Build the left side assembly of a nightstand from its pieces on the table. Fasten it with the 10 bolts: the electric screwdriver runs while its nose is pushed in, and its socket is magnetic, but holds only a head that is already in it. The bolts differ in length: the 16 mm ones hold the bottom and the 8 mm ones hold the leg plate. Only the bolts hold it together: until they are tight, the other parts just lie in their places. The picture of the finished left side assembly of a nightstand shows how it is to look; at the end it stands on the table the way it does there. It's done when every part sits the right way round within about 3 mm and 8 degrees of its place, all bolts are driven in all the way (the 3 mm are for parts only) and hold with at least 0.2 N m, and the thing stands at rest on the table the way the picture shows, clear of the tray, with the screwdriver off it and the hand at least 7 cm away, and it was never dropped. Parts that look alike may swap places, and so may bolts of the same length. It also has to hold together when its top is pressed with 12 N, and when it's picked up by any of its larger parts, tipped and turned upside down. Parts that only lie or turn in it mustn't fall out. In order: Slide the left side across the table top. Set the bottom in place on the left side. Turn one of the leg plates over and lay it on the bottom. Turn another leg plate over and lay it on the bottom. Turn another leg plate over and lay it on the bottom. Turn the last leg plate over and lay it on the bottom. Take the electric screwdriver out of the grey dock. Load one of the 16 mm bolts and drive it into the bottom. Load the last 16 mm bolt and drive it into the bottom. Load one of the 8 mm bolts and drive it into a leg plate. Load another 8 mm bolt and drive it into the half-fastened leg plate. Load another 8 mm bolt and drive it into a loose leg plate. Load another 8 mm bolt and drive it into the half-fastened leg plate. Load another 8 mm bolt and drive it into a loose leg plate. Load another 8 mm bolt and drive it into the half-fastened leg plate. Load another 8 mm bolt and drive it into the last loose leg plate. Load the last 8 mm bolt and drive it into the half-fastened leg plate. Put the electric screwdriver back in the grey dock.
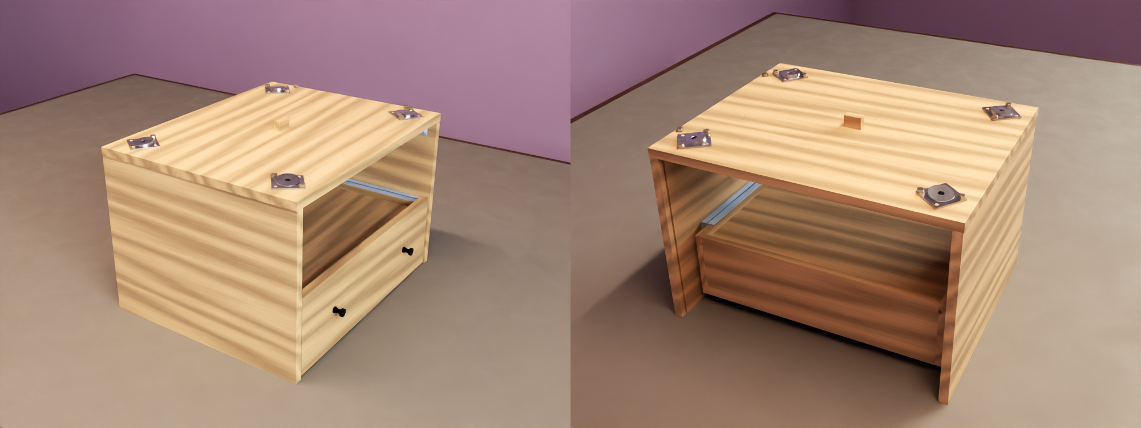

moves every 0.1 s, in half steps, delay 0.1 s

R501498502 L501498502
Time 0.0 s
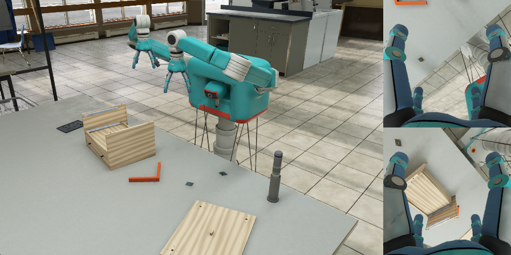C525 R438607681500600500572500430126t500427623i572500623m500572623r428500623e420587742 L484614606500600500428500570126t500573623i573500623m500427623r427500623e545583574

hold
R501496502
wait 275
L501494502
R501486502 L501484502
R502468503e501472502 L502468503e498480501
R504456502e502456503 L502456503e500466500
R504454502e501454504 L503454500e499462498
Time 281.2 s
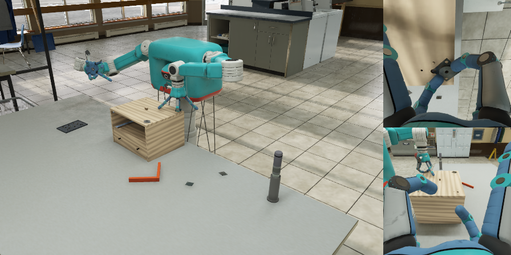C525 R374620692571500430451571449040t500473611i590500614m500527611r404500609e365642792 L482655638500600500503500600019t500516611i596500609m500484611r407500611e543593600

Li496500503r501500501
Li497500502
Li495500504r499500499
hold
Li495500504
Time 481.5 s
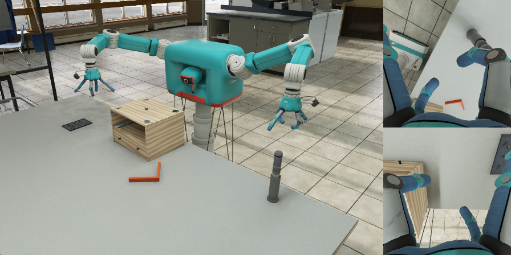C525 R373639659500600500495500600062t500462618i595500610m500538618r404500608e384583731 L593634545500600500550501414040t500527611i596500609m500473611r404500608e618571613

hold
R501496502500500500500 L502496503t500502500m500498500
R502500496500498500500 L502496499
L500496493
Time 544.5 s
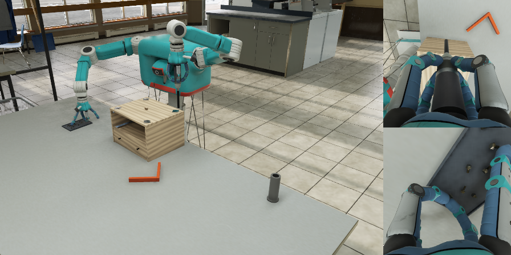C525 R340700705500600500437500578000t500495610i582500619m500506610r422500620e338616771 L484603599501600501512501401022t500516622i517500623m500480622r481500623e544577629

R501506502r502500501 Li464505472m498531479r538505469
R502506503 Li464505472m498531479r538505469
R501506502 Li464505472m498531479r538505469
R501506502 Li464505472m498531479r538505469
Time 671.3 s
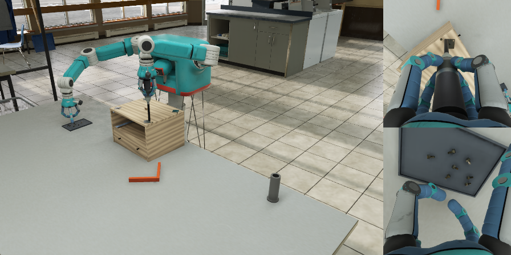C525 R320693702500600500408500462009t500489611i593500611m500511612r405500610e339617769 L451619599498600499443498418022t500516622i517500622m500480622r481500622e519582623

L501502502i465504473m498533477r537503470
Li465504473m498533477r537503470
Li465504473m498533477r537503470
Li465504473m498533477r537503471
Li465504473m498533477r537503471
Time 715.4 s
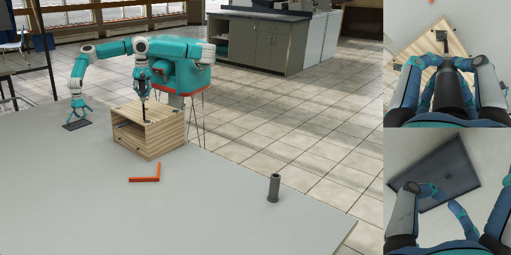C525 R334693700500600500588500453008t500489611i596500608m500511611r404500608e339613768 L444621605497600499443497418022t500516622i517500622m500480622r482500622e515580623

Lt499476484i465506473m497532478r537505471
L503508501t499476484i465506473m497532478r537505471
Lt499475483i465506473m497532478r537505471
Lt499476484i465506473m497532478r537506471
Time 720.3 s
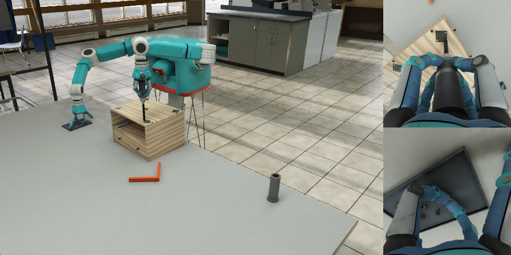C525 R333703703500600499589500454000t500494610i591500613m500506610r408500612e340619768 L444622604497600499443497418022t500516622i517500622m500480622r481500622e514581623

R499494503t500504498i495500504r506500504 Lt499476484i465506473m497531478r537506471
R501488502i494500504r505500504 Lt499476484i465506473m497531478r537506471
R500478500m500494496r505500504 Lt499476484i465506473m497531478r537506471
R500472500i496500503r506500504 Lt499476484i465506473m497531479r537506472
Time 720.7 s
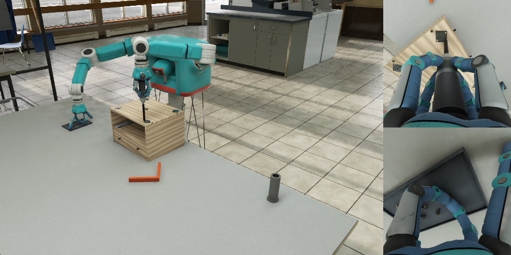C525 R333703703500600500589500454000t500495610i587500616m500506611r411500614e339618769 L444622604497600499443497418022t500516622i517500622m500480622r481500622e514581623

R500474500i495500503 Lt499476484i465506473m497531479r537506472
R500480500i496500502r503500502 Lt499476484i465506473m497531479r537506472
R502488499i499500500r504500502 Lt499476484i465506473m497531478r537506471
Ri498500501 Lt499476484i465506473m497531478r537506471
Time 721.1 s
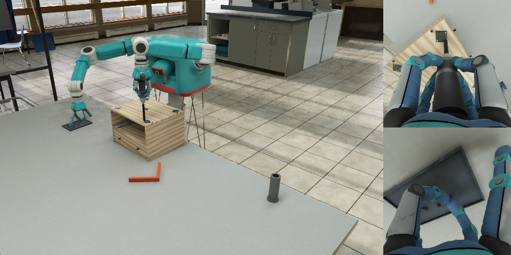C525 R333698703500600500589500454000t500495611i581500620m500506611r416500618e339616770 L444622604497600499443497418022t500516622i517500622m500480622r481500622e514581623

Ri497500502 Lt499476484i465506473m497531479r537506472
Ri496500502r503500501 Lt499476484i465506473m497531479r537506472
Ri498500501r503500501 Lt499476484i465506473m497531478r537506471
Rr504500502 Lt499476484i465506473m497531478r537506471
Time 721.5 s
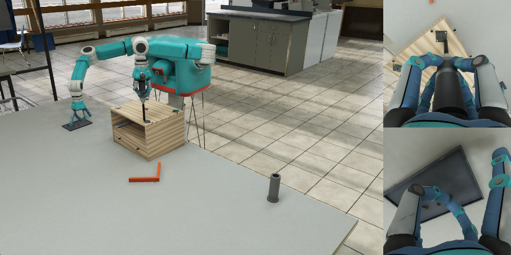C525 R333698703500600500589500454000t500495611i579500621m500506611r420500620e339616770 L444622604497600499443497418022t500516622i517500622m500480622r481500622e514581623

Ri499500500 Lt499476484i465506473m497531479r537506472
Lt499476484i465506473m497531479r537506472
Lt499476484i465506473m497531478r537506471
Ri499500500r501500500 Lt499476484i465506473m497531478r537506471
Lt499476484i465506473m497531479r537506472
Lt499476484i465506473m497531479r537506472
Lt499476484i465506473m497531478r537506471
Lt499476484i465506473m497531478r537506471
Lt499476484i465506473m497531479r537506472
Lt499476484i465506473m497531479r537506472
Lt499476484i465506473m497531478r537506471
Lt499476484i465506473m497531478r537506471
Lt499476484i465506473m497531479r537506472
Lt499476484i465506473m497531479r537506472
Lt499476484i465506473m497531479r537506472
Lt499476484i465506473m496531478r537506471
Lt499476484i465506473m496531478r537506471
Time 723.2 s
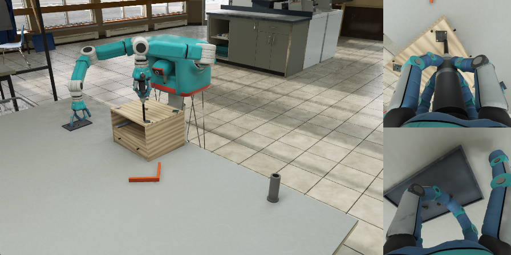C525 R333698703500600500589500454000t500495611i576500622m500506611r425500622e339616769 L444622604497600499443497418022t500516622i517500622m500480622r481500622e514581623

Lt499476484i465506473m496531479r537506472
Lt499476484i465506473m496531479r537506472
Lt499476484i465506473m496531479r537506472
Lt499476484i465506473m496531478r537506471
Lt499476484i465506473m496531478r537506471
Lt499476484i465506473m496531479r537506472
Lt499476484i465506473m496531479r537506472
Lt499476484i465506473m496531479r537506472
Lt499476484i465506473m496531479r537506471
Lt499476484i465506473m496531479r537506471
Lt499476484i465506473m496531479r537506472
Lt499476484i465506473m496531479r537506472
Lt499476484i465506473m496531479r537506472
Lt499476484i465506473m496531479r537506471
Lt499476484i465506473m496531479r537506471
Lt499476484i465506473m496531479r537506472
Lt499476484i465506473m496531479r537506472
Lt499476484i465506473m496531479r537506471
Lt499476484i465506473m496531479r537506471
Lt499476484i465506473m496531479r537506472
Lt499476484i465506473m496531479r537506472
R500496500500502500500 Lt499476484i465506473m496531479r537506471
R500490500500510500500 L503508501t499476484i465506473m496531479r537506471
R502480499500522500500 L503506501t499476484i465506473m496531479r537506472
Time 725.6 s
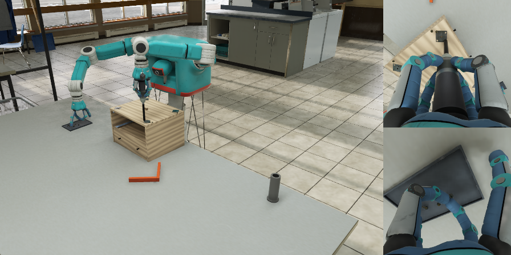C525 R333698703500600500589500454000t500495611i576500622m500506611r425500622e339616769 L444622604497600499443497418022t500516622i517500622m500480622r481500622e514581623

R504468499500542500500 L503498501t499476484i465506473m496531479r536506472
R510458501500560500500 L501490502t499476484i465506473m496531479r537506472
R518446498502568499500 L501482502t499476484i465506473m496531479r537506472
R527440497502566496500 L499472506t499476484i465506473m496531479r537506471
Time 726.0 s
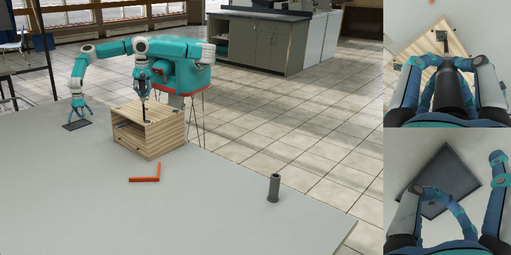C525 R334693703500600500576500435000t500495611i576500622m500506611r425500622e338613771 L444621604497600499443497418022t500516622i517500622m500480622r481500622e514580624

R532442498502554492500 L494454513501500502500t499475484i465506473m496531479r537506471
R537450498503538486500 L488446522t499475484i465506473m496531479r537506471
R537460495505526478500 L478448531501498502500t499475483i465506473m496531479r537506471
R533470493503518472500 L470452541501498502500t499475483i465506473m496531479r537506471
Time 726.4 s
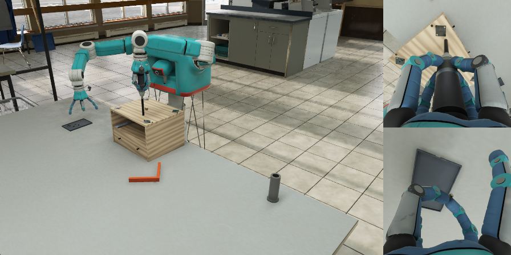C525 R340682702504600501540499409000t500495611i576500621m500506611r425500622e337608771 L443615606497600500443498418022t500516622i517500622m500480622r481500622e512577625

R530478495503516467500 L464460555t499475483i465506473m496531479r537506471
R530482495501516466500 L461468561504500502500t499475483i465506473m496531479r537506471
R530482495500516467500 L459476562504498502500t499475483i465506473m496531479r537506471
R528486496500516467500 L458482561502498503500t499475483i465506473m496531479r537506471
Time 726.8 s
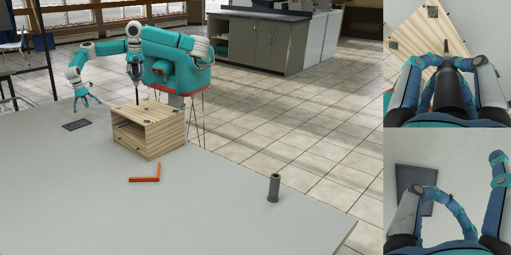C525 R348675700529596501524493403000t500495611i576500621m500506611r425500622e338609771 L435605617496600501444498417022t500516622i517500622m500480622r481500622e506573627

R528488496499518465500 L456486565t499475483i465506473m496531479r537506471
R530488495497518466500 L457490566502498503500t499475483i465506473m496531479r537506471
R530490495497516466500 L458494563t499475483i465506473m496531479r537506471
R530492495495516467500 L457498562504498502500t499475483i465506473m496531479r537506471
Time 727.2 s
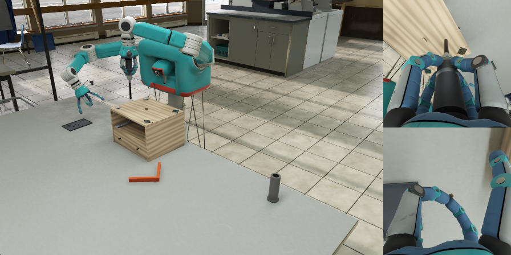C525 R354673699550587496510489401000t500495611i576500621m500506611r425500622e338613772 L426603629494600502445499417022t500516622i517500622m500480622r481500622e498571630

R530494495494516468500 L457502562t499475483i465506473m496531479r537506471
R530494495494516468500 L458502563502498503500t499475483i465506473m496531479r537506471
R531494492493518467500 L459504565t499475483i465506473m496531479r537506471
R531496492492518469500 L458506563502500503500t499475483i465506473m496531479r537506471
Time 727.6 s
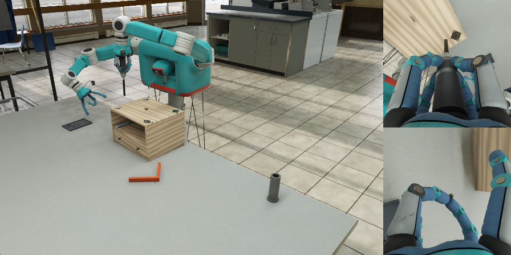C525 R361671697568572486495485401000t500495611i576500621m500506611r425500622e338619775 L416604642493600504446500416022t500516622i517500622m500480622r481500622e489570633

R531498492490518471500 L457510562t499475483i465506473m496531479r537506471
R531498492489518472500 L457514562502498503500t499475483i465506473m496531479r537506471
R529498493489520472500 L460518562t499475483i465506473m496531479r537506471
R529498493488522474500 L461520561504498502500t499475483i465506473m496531479r537506471
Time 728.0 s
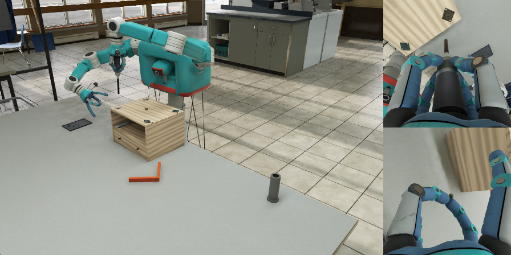C525 R368671694581551469476481405000t500495611i576500621m500506611r425500622e339627780 L405607658491599506447500415022t500516622i517500622m500480622r481500622e479571638

R526500492486524475500 L462524558504498502500t499475483i465506473m496531479r537506471
R526500492487526477500 L462532556502498503500t499475483i465506473m496531479r537506471
R525500491487526477500 L466540551t499475483i465506473m496531479r537506471
R527500490487524480500 L472546545501500502500t499475483i465506473m496531479r537506471
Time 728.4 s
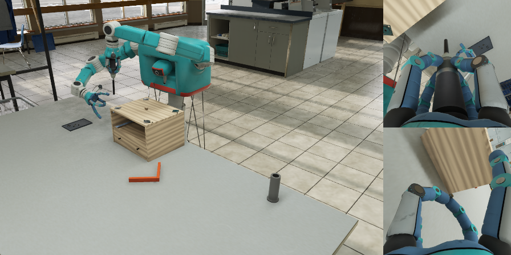C525 R374671692581532451456479413000t500495610i576500621m500506611r425500622e341635787 L396613670489599507448501414022t500516622i517500622m500480622r481500622e470573644

R532502484486520483500 L478548536502498503500t499475483i465506473m496531479r537506471
R537502476488516486500m500493495 L484546527t499475483i465506473m496531479r537506471
R537502473492508491500 L491534515t499475483i465506473m496531479r537506471
R537500476496504493500 L497520509t499475483i465506473m496531479r537506471
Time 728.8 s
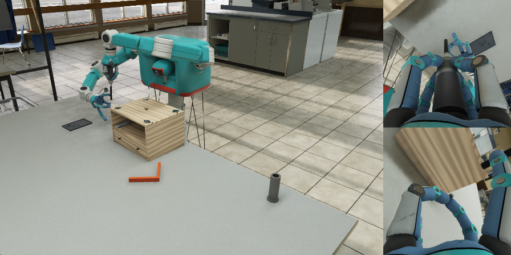C525 R380671687576516437440479423000t500495611i576500621m500506611r425500622e345644791 L391625678488599508449501414022t500516622i517500622m500480622r481500622e465579647

R527500482498502497500 L501508504t499475483i466506473m496531479r537506471
R518500491 Lt499475483i466506473m496531479r537506471
R508498495 Lt499475483i466506473m496531479r537506471
L501494502t499475483i466506473m496531479r537506471
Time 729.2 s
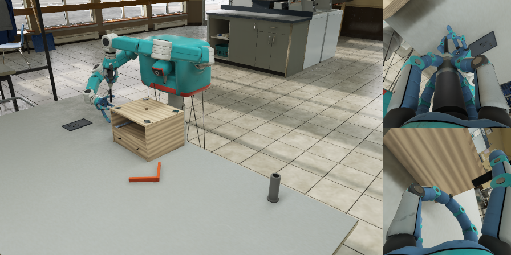C525 R386672683575512435438479424000t500495611i576500621m500506611r425500622e348647788 L390628679487599508449501414022t500516622i517500622m500480622r481500622e464580647

R501496502 Lt499475482i466506473m496531479r537506470
Lt499475482i466506473m496531479r537506470
Lt499475483i466506473m496531479r537506471
Lt499476483i466506473m496531479r537506471
Lt499476483i466506473m496531479r537506471
Lt499475483i466506473m496531479r537506471
Lt499475483i466506473m496530479r537506471
Lt499475483i466506473m496530479r537506470
Lt499476483i466506473m496531479r537506470
Lt499476483i466506473m496531479r537506471
Lt499475483i466506473m496530479r537506471
Lt499475483i466506473m496530479r537506471
Lt499475483i466506473m496530479r537506470
Lt499476483i466506473m496530479r537506470
Lt499476483i466506473m496530479r537506471
Lt499475483i466506473m496530479r537506471
Lt499475483i466506473m496530479r537506471
Lt499475483i466506473m496530479r537506470
Lt499476483i466506473m496530479r537506470
Lt499476483i466506473m496530479r537506471
Lt499475483i466506473m496530479r537506471
Lt499475483i466506474m496530480r537506471
Lt499475483i466506473m496530479r537506470
Lt499475483i466506473m496530479r537506470
Lt499476483i466506473m496530479r537506470
Lt499476483i466506473m496530479r537506471
Lt499475483i466506473m496530479r537506471
Lt499475483i466507474m496530480r537506471
Lt499475483i466507473m496530479r537506470
Lt499475483i466507473m496530479r537506470
Lt499475483i466507473m496530479r537506470
Lt499476483i466507473m496530479r537506471
Lt499476483i466507473m496530479r537506471
Lt499475483i466507474m496530480r537506471
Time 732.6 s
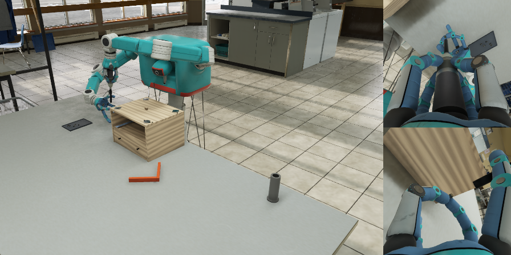C525 R386672683575512435438479424000t500495611i576500621m500506611r425500622e348647788 L390628679488599508449501414022t500516622i517500622m500480622r481500622e464580647

Lt499475483i466507474m496530480r537506471
Lt499475483i466507473m496530479r537506470
Lt499475483i466507473m496530479r537506470
Lt499475483i466507473m496530479r537506470
Lt499475483i466507473m496530479r537506471
R501490502 Lt499475483i466507474m496530480r537506471
R503482501 Lt499475483i466507473m496530479r537506470
R503472501 Lt499475483i466507473m496530479r537506470
R504466499e486474497 Lt499475483i466507473m496530479r537506470
R503470498 Lt499475483i466507474m496530480r537506471
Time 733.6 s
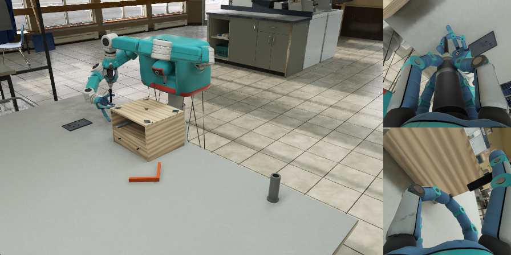C525 R387669683575512435438479424000t500495611i576500621m500506611r425500622e347646788 L390628679488599508449501414022t500516622i517500622m500480622r481500622e464580647

R502480499e488478496 Lt499475483i466507474m496530480r537506471
R503488501 Lt499475483i466507473m496530479r537506470
R501492502 Lt499475483i466507473m496530479r537506470
Lt499475483i466507474m496530480r537506471
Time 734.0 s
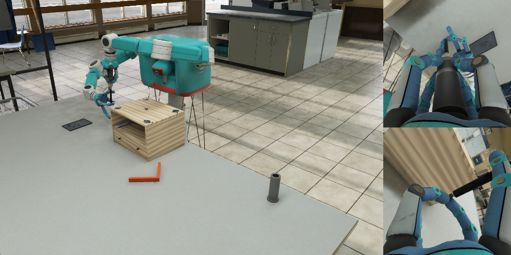C525 R387665682575512435438479424000t500495611i576500621m500506611r425500622e344641787 L390628679488599508449501414022t500516622i517500622m500480622r481500622e464581647

Lt499475483i466507474m496530480r537506471
Lt499475483i466507474m496530480r537506471
Lt499475483i466507473m496530479r537506470
Lt499475483i466507473m496530479r537506470
Lt499475483i466507474m496530480r537506471
Lt499475483i466507474m496530480r537506471
Lt499475483i466507474m496530480r537506471
Lt499475483i466507473m496530479r537506470
R501492502 Lt499475483i466507473m496530479r537506470
R502490503 Lt499475483i466507474m496530480r537506471
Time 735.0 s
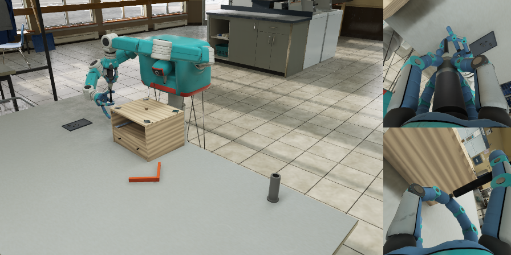C525 R387665682575512435438479424000t500495611i576500621m500506611r425500622e344641787 L390628679487599508449501414022t500516622i517500622m500480622r481500622e464580647

R503490501 Lt499475483i466507474m496530480r537506471
Re497488495 Lt499475483i466507474m496530480r537506471
R502492499 Lt499475483i466507474m496530480r537506470
Lt499475483i466507474m496530480r537506470
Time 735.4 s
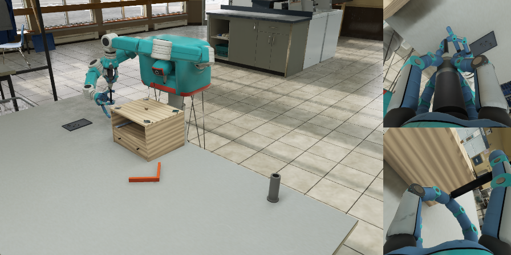C525 R387664682575512435438479424000t500495611i576500621m500506611r425500622e343640787 L390628679488599508449501414022t500516622i517500622m500480622r481500622e464580647

R501494502m500493494e496494498 Lt499475483i466507474m496530480r537506471
R501492502 L501496502500496500500t499475483i466507474m496530480r537506471
L501496502503480498500t499475483i466507474m496530480r537506471
L502496503505460497500t499475483i466507474m496530480r537506471
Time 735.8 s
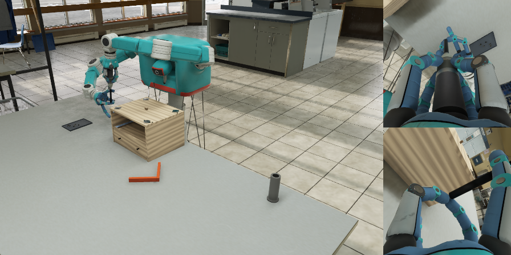C525 R387663682575512435438479424000t500495611i576500621m500506611r425500622e343638787 L390628679488599508452501412022t500516622i517500622m500480622r481500622e464580647

L502496503506440494500t499476484i466507474m496530480r537506471
L502496503507428493500t499476484i466507474m496530480r537506470
L502496503507424493500t499475483i466507474m496530480r537506471
L502496503507422493500t499475483i466507474m496530480r537506471
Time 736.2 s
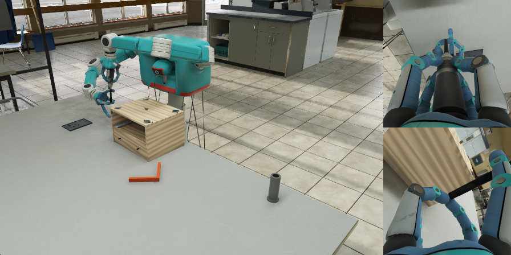C525 R387663682575512435438479424000t500495611i576500621m500506611r425500622e343638787 L390628679488599507496507400022t500516622i517500622m500480622r481500622e464578648

Rt500503498 L502496503509422492500t499475483i466507474m496530480r537506471
L502496503510424493500t499476484i466507474m496530480r537506471
R502494499 L501494502508428495500t499476483i466507474m496530480r537506471
L501494502506436494500t499476484i466507474m496530480r537506471
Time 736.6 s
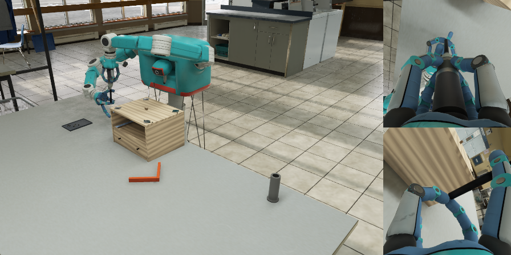C525 R387663682575512435438479424000t500495610i576500621m500506611r425500622e343638787 L391628679490599507546511412022t500516622i517500622m500480622r481500622e463576649

L502496503504454495500t499475483i466507474m496530480r537506471
L502496503503472498500t499475483i466507474m496530480r537506471
R501494502 Lt499475483i466507474m496530480r537506471
Lt499476483i466507474m496530480r537506471
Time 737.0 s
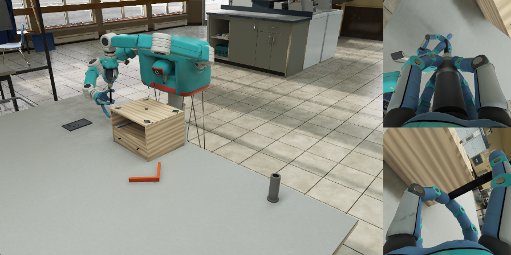C525 R387663682575512435438479424000t500495610i576500621m500506611r425500622e343638787 L391628679491599507575512435022t500516622i517500622m500480622r481500622e463574650

L501496502500500500500t499476483i466507474m496530480r537506471
Lt499475483i466507474m496530480r537506471
Lt499475483i466507474m496530480r537506471
Lt499475483i466507474m496530480r537506471
Lt499476483i466507474m496530480r537506471
Lt499476483i466507474m496530480r537506471
L501496502500508500500t499475483i466507474m496530480r537506471
L501498502498536504500t499475483i466507474m496530480r537506471
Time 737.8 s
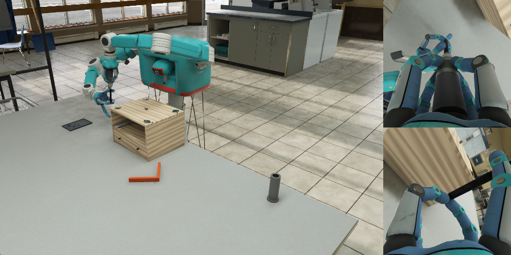C525 R387663682575512435438479424000t500495610i576500621m500506611r425500622e343638787 L391628679491599507575512435022t500516622i517500622m500480622r481500622e463574650

L501498502494564506500t499476483i466507474m496530480r537506471
L503496501491582508500t499476484i466507474m496530480r537506471
L501496502491590508500t499476483i466507474m496530480r537506471
L501496502491592508500t499475483i466507474m496530480r537506471
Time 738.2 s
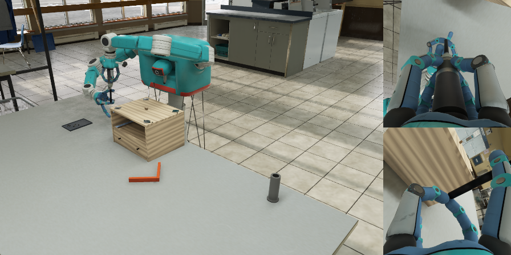C525 R387663682575512435438479424000t500494611i576500621m500506610r425500622e343638787 L391628679490599507542511410022t500516622i517500622m500480622r481500622e463576649

L501496502492592510500t499476483i466507474m496530480r537506471
L501498502492592510500t499476484i466507474m496530480r537506471
Rt500504497m500496498 L501496502491584508500t499476484i466507474m496530480r537506470
L499496503494564506500t499476484i466507474m496530480r537506470
